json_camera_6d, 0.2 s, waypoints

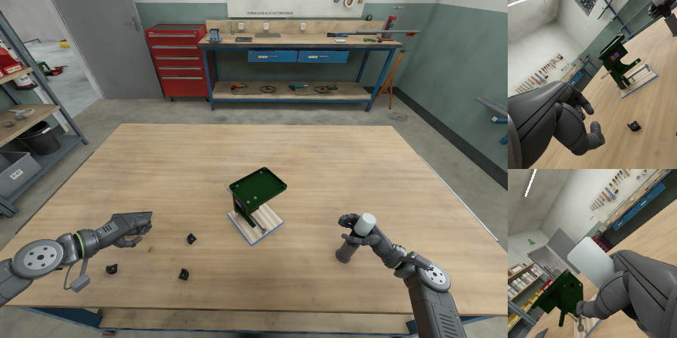R 253 163 553, -98 -12 13, 18 -74 65, 36, tips 12 15 104, 18 64 105, 3 64 105, -11 64 103, -24 66 92. L -299 181 547, 27 43 86, -59 78 -21, 6, tips 14 -26 90, 15 -53 92, 6 -36 62, -8 -34 55, -17 -33 50. Base. Camera 670, 0 -72 -69
{"right": {"position": [0.253, 0.163, 0.553], "rotation": [-0.021, -0.667, -0.745, 0.176, -0.736, 0.654], "gripper": 0.036, "thumb": [0.012, 0.015, 0.104], "index": [0.018, 0.064, 0.105], "middle": [0.003, 0.064, 0.105], "ring": [-0.011, 0.064, 0.103], "little": [-0.024, 0.066, 0.092]}, "left": {"position": [-0.299, 0.181, 0.547], "rotation": [0.763, 0.450, -0.464, -0.588, 0.780, -0.211], "gripper": 0.006, "thumb": [0.014, -0.026, 0.090], "index": [0.015, -0.053, 0.092], "middle": [0.006, -0.036, 0.062], "ring": [-0.008, -0.034, 0.055], "little": [-0.017, -0.033, 0.050]}, "base": [0.000, 0.000, 0.000]}

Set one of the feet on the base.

{"right": {"position": [0.253, 0.163, 0.553], "rotation": [-0.020, -0.666, -0.746, 0.175, -0.737, 0.653], "gripper": 0.049, "thumb": [0.012, 0.009, 0.104], "index": [0.018, 0.070, 0.105], "middle": [0.003, 0.071, 0.105], "ring": [-0.011, 0.070, 0.103], "little": [-0.023, 0.072, 0.092]}, "left": {"position": [-0.299, 0.181, 0.547], "rotation": [0.763, 0.450, -0.464, -0.589, 0.780, -0.211], "gripper": 0.006, "thumb": [0.014, -0.026, 0.090], "index": [0.015, -0.053, 0.092], "middle": [0.005, -0.036, 0.062], "ring": [-0.008, -0.033, 0.055], "little": [-0.017, -0.033, 0.050]}, "base": [0.000, 0.000, 0.000]}
